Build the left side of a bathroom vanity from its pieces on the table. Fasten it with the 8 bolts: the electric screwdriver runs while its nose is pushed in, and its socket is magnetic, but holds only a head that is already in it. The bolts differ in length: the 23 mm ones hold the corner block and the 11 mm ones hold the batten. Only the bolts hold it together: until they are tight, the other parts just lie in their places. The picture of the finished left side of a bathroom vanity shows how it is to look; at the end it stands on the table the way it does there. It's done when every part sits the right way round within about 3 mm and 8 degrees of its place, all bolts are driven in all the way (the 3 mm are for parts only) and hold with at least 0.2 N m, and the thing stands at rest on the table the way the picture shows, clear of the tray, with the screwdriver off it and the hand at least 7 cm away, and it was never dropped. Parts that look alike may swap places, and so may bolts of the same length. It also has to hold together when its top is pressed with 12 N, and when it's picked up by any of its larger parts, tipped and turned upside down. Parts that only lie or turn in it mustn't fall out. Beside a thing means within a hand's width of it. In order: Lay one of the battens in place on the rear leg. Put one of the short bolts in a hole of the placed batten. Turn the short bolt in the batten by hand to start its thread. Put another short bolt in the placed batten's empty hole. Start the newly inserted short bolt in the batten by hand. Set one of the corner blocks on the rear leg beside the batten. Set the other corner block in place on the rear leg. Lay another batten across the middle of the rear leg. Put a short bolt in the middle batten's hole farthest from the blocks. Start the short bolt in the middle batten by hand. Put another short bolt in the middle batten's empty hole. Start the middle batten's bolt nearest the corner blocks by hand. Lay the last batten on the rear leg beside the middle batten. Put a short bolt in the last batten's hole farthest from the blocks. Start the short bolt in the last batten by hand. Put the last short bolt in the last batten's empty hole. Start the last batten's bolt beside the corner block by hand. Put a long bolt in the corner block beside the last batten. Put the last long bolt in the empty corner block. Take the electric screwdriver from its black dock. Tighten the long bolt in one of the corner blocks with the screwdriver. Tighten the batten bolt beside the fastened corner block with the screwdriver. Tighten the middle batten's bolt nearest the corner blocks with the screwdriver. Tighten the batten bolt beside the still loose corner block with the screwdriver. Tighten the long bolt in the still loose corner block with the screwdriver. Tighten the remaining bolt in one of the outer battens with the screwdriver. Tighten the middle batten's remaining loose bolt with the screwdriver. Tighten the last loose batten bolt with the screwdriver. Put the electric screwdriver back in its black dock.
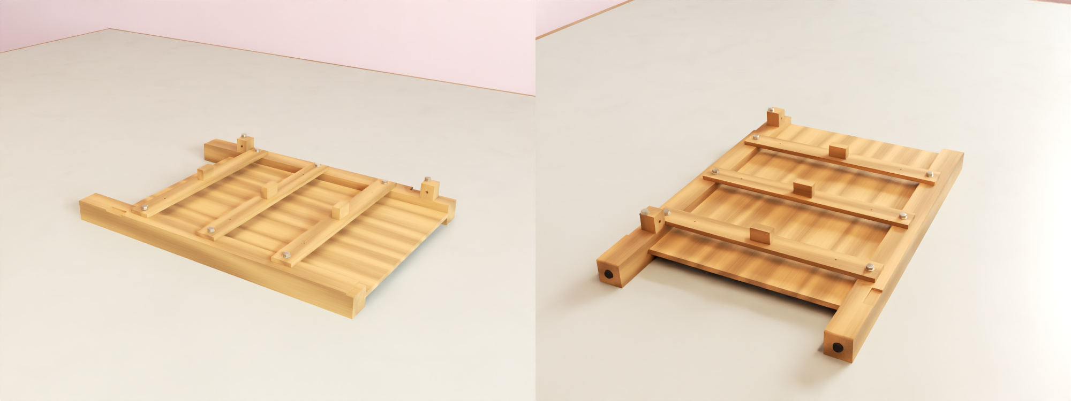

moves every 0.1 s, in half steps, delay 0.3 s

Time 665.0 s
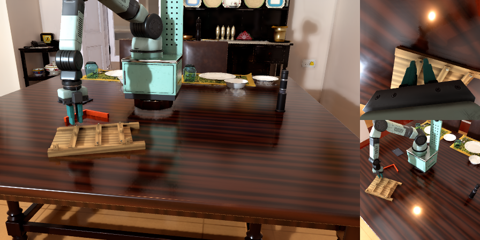C519 R401594518500600500562500578020e408463556

R500500500500408500500
R500500500500406500500
R502500501500404500500
R500500500500404500500
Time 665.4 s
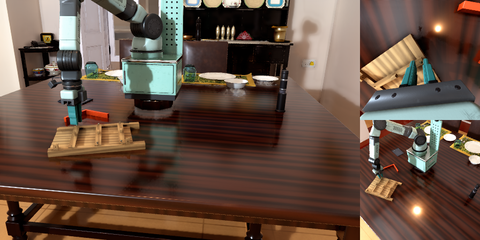C519 R401594518500600500488500599020e402466560

R500500500500404500500
R500500500500408500500
R500500500500406500500
R500500500500412500500
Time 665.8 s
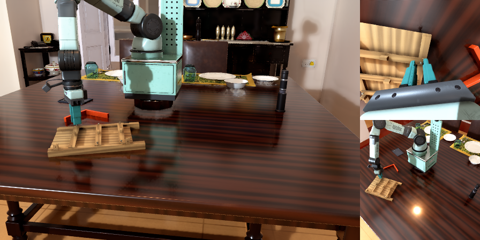C519 R401594518499600500432500573020e395469565

R500502500500444500500
hold
R500500500
hold
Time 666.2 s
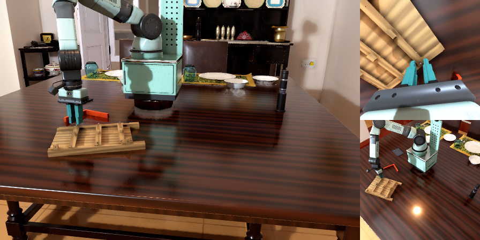C519 R402594518499600500401499517020e391472568

hold
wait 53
R500504500501498498500
R501508503499494497500
R501510506499492497500
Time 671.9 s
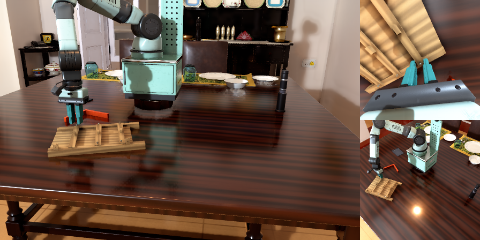C519 R401594518500600500401500513020e391472568

R501510506501494498500
R501508503501496498500
R499506502501496498486
hold
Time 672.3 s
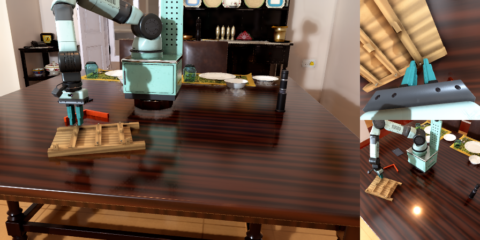C519 R402596519501600500400501509020e390474569

R500502500
hold
hold
hold
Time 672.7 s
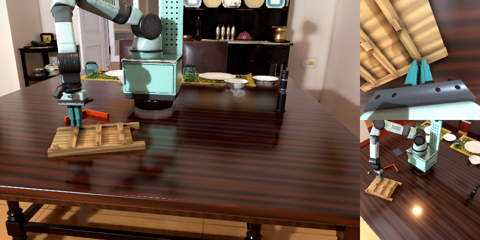C519 R402597519502600500400502507007e389475569

R500500500499500502500
R501500503
R501500503499500502500
hold
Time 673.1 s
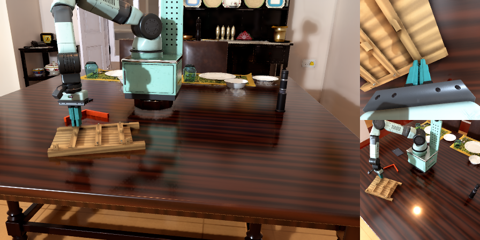C519 R402597519501600500400501508006e389474568

hold
hold
R500502500
hold
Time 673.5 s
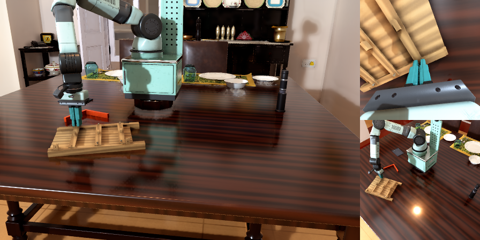C519 R402597519501600500400501507006e390474568

hold
hold
hold
Re526482479
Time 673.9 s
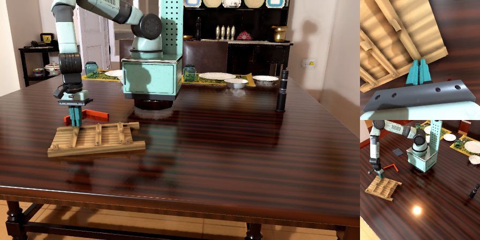C519 R402597519501600500400501508006e390474568

hold
hold
R498500499500500500514
hold
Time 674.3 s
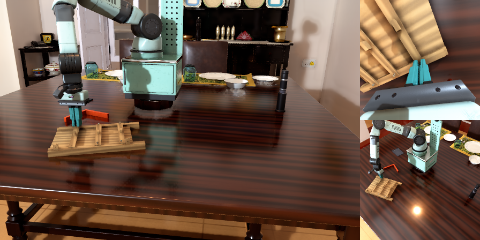C519 R402597519501600500400501508007e393471566

hold
hold
hold
hold
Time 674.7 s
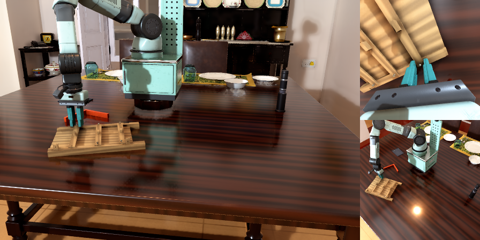C519 R402597519501600500400501507021e393472566

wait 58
R500500500500508500500
R500500500500542500500
R500500500500574500500
R502500501500588500500
R502500501500590500500
R501500498500590500500
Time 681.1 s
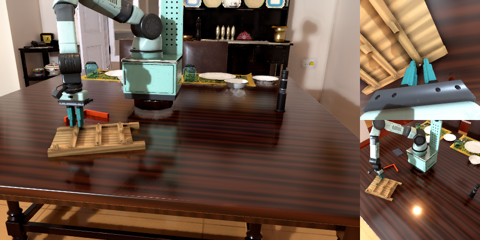C519 R401597519501600499407501536021e395470564

R500500500501590498500
R500500500501590498500
R498500499500590500500
R501500498502590501500
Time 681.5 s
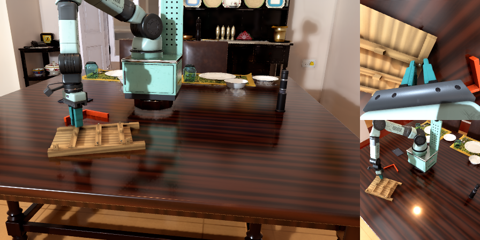C519 R402597519501600499442501582021e401467560

R500500500503582499500
R499500497500548500500
R501500496500518500500
R501500496
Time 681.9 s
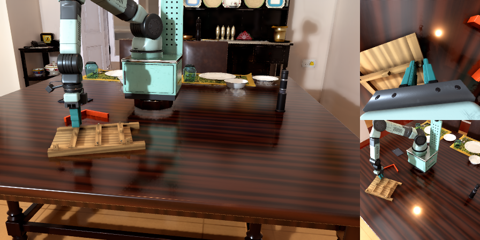C519 R402597519501600499505501600021e407466556

R499500497500498500486
hold
hold
hold
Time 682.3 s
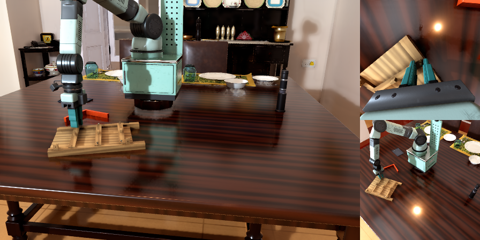C519 R401597518501600499520500598021e407466555

hold
hold
R500500500500500500497
hold
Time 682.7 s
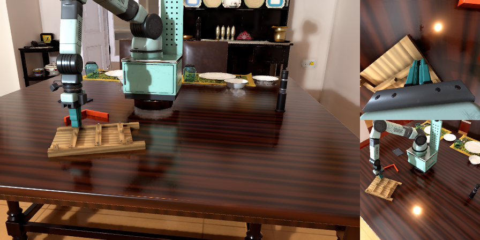C519 R401597518501600499519501598007e407466555

hold
hold
hold
hold
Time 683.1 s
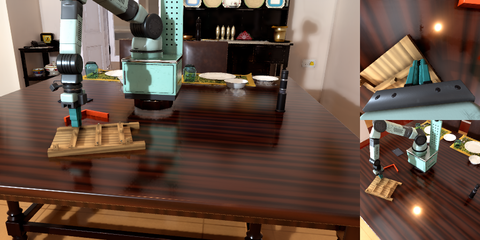C519 R401597518501600499519501598006e407466555

hold
hold
hold
hold
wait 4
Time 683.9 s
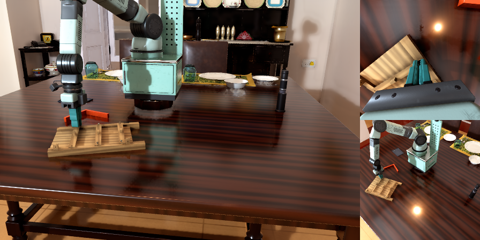C519 R401597518501600499519501598006e407466555

hold
hold
hold
hold
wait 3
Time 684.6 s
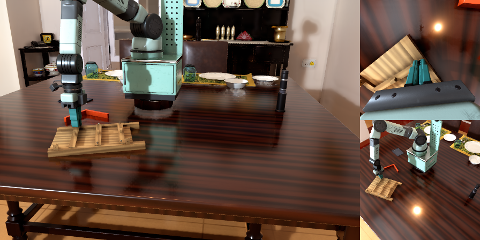C519 R401597518501600499519501598006e407466555

hold
hold
hold
hold
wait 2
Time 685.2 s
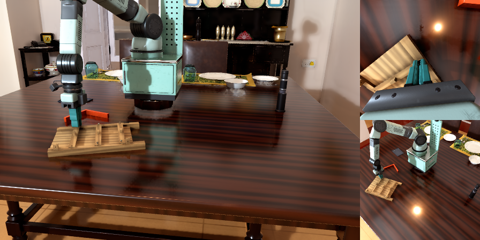C519 R401597518501600499519501598006e407466555

hold
hold
hold
hold
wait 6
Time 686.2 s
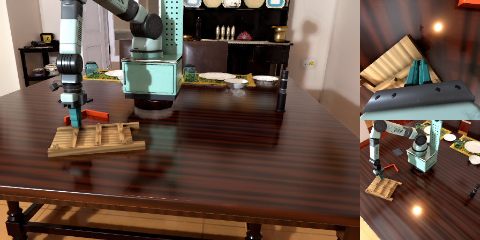C519 R401597518501600499519501598006e407466555

hold
hold
hold
hold
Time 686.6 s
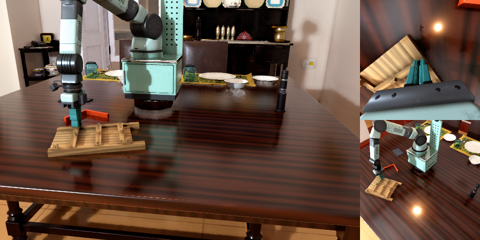C519 R401597518501600499519501598006e407466555

hold
hold
hold
hold
hold
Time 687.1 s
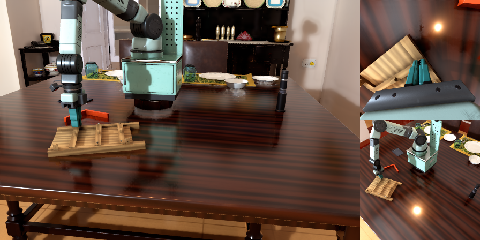C519 R401597518501600499519501598006e407466555

hold
hold
hold
hold
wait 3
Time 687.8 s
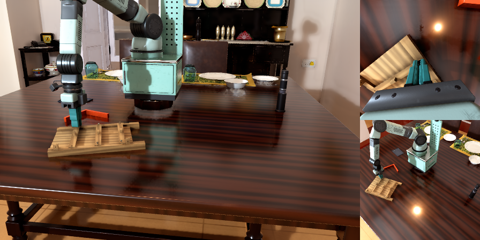C519 R401597518501600499519501598006e407466555

R500500500502500501500
R500502500
R501502498502488501500
R501502498502454501500
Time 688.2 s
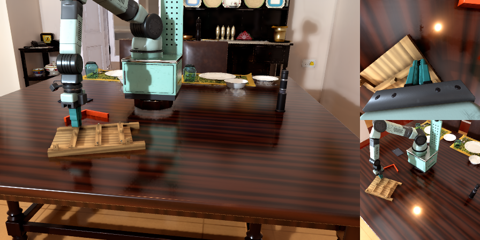C519 R401597518500600500519500598006e408466555

R501502498500420500500
R501502498498406499500
R501502498498404499500
R501502498500404500500
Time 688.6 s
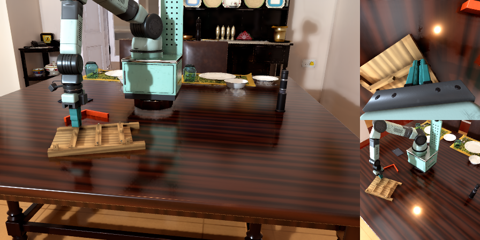C519 R402597518499600501496499600006e406466556

R501502498501402498500
R501502498499404497500
R501502498499404497500
R501502498498416499500
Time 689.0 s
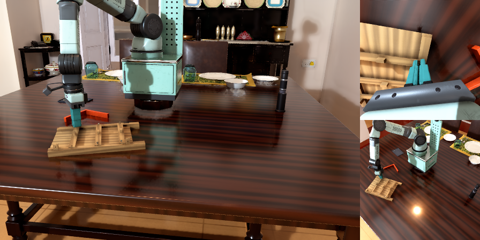C519 R401597518499600501426498567006e399469560

R501502498498484499500
R503502499498556499500
R503500499500588500500
R501500498500594500500
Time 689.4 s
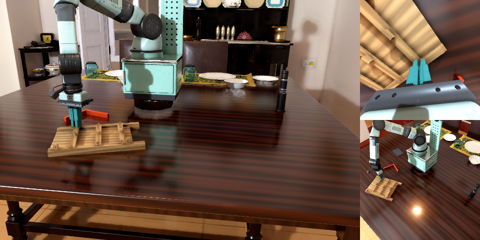C519 R401597518499600501403499526006e395471563

R501502498499596502500
R500502500499596502500
R500502500500596500500
R500502500500596500500
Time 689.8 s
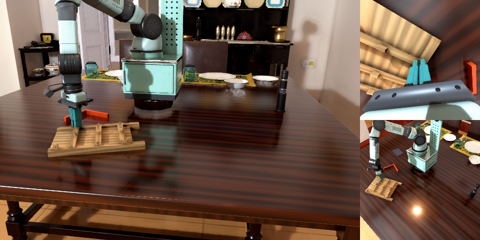C519 R402597518500600501434499575006e401468559

R500500500500596500500
R500502500500598500500
R500502500500594500500
R500502500502594501500
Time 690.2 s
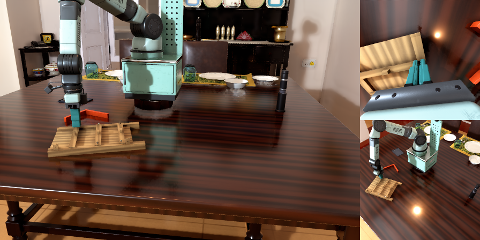C519 R402597518500600500500500600006e407466555

R502502501502596501500
R502500501499594502500
R502500501499596502500
R500502500500594500500
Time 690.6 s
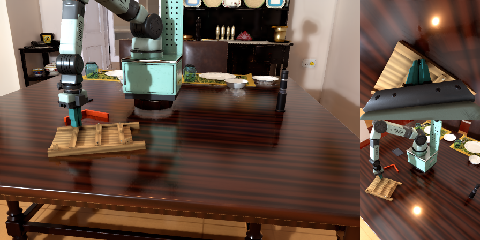C519 R401597518500600501572500570006e413465551

R500502500500594500500
R500502500500596500500
R501502498500594500500
R501502498500594500500
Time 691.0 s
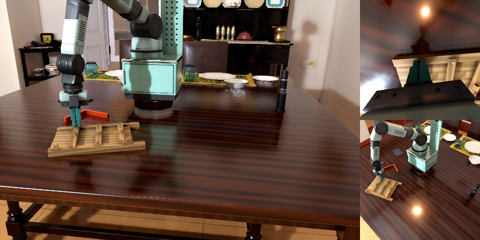C519 R401597518499600500599501514006e419464548

R501502498500594500500
R501502498500594500500
R500500500500596500500
R500500500499596502500
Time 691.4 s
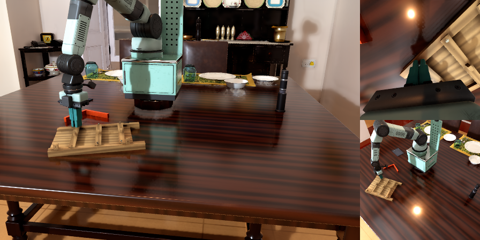C519 R401597518500600501579501439006e424465545

R500502500499594502500
R500502500500592500500
R498502499500596500500
R498502499499596502500
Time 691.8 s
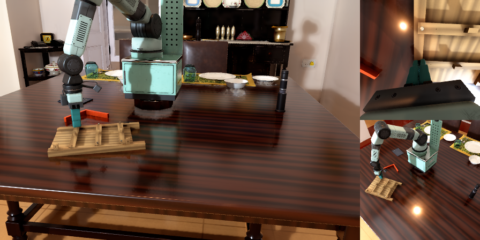C519 R402597518499600501529501404006e430466542

R498502499499594502500
R500502500499596502500
R500502500500596500500
R500500500502596501500
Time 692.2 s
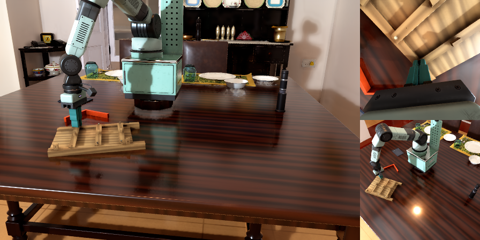C519 R402597518500600500459500409006e437468538

R500502500502594501500
R500502500499594502500
R500502500499594502500
R500502500502594501500
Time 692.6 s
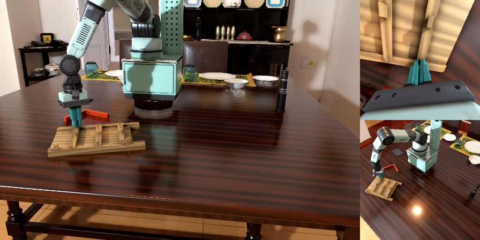C519 R402597518500600501409500458006e444471535

R500500500502596501500
R500502500499596502500
R499502502499596502500
R499502502500594500500
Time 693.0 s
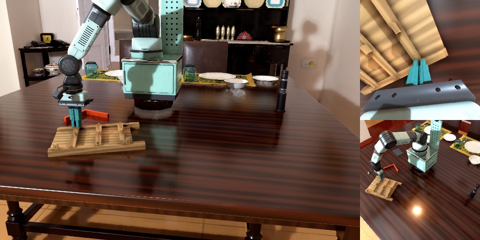C519 R402597518500600501407499536006e451475532

R499502502500594500500
R499502502502572501500
R499502502502534501500
hold
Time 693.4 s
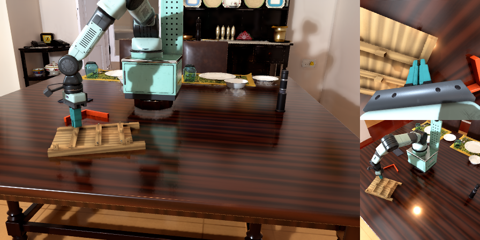C519 R402597518500600500445500583006e455478531

hold
hold
Re485490504
hold
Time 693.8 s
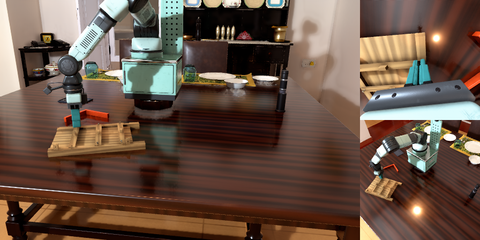C519 R402597518500600501467499594006e456479530

R499502502500498500514
hold
hold
hold
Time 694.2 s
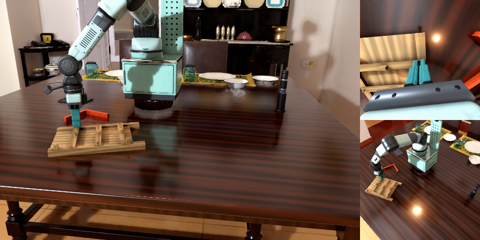C519 R402597518500600501467499594008e454478531

hold
hold
hold
hold
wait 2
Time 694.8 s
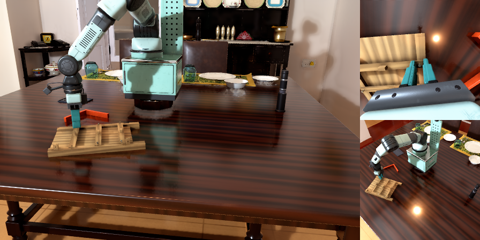C519 R401598518499600501466499594020e454478531

hold
hold
hold
hold
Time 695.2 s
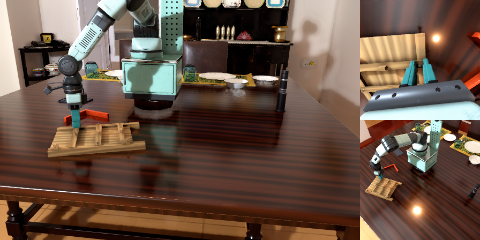C519 R401597518499600501466499594020e454478531

R500500500
hold
hold
hold
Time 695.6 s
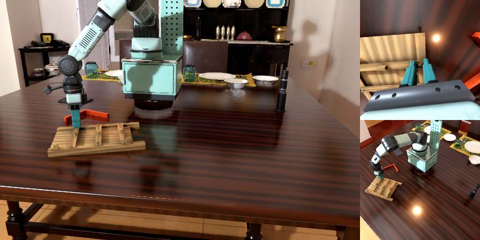C519 R402597518500600501466499594020e454478531

hold
hold
hold
hold
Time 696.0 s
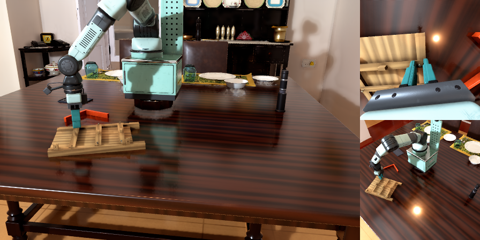C519 R401597518500600501466499594020e454478531

hold
hold
hold
hold
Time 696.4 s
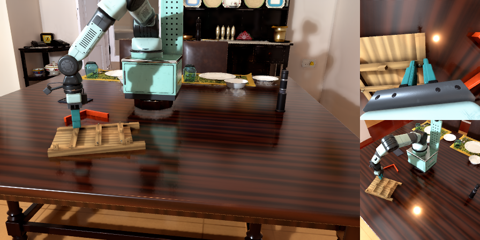C519 R401597518500600501466499594020e454478531

hold
hold
hold
hold
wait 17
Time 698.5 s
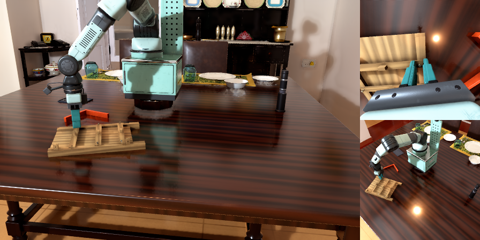C519 R401597518500600501466499594020e454478531

hold
hold
hold
hold
hold
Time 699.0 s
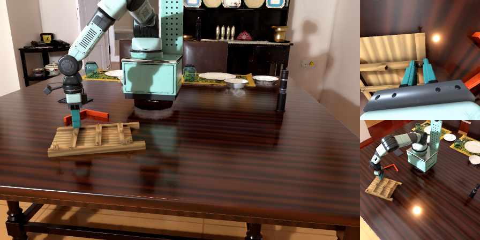C519 R401597518500600501466499594020e454478531

hold
hold
hold
hold
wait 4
